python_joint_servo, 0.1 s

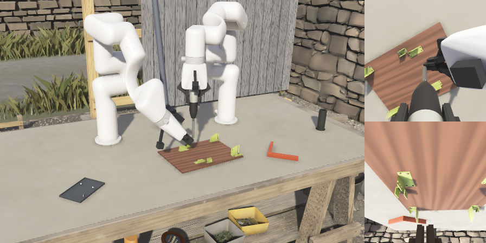R joints 8 3 10 142 72 44 50, 429 -86 111, 1 71 -70, -100 1 0, 2. L joints 50 11 -4 95 1 74 22, 428 -60 281, 0 -1 -100, -41 -91 1, 34. Camera 1772 -748 765, -84 40 -36, 43 91 1
right.servo_j([0.147, 0.056, 0.179, 2.484, 1.261, 0.771, 0.870])
right.gripper.move(0.002)
left.servo_j([0.880, 0.193, -0.075, 1.651, 0.019, 1.292, 0.382])
left.gripper.move(0.034)

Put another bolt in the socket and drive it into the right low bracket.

right.servo_j([0.147, 0.056, 0.179, 2.483, 1.261, 0.773, 0.869])
right.gripper.move(0.000)
left.servo_j([0.880, 0.194, -0.075, 1.651, 0.018, 1.292, 0.382])
left.gripper.move(0.020)
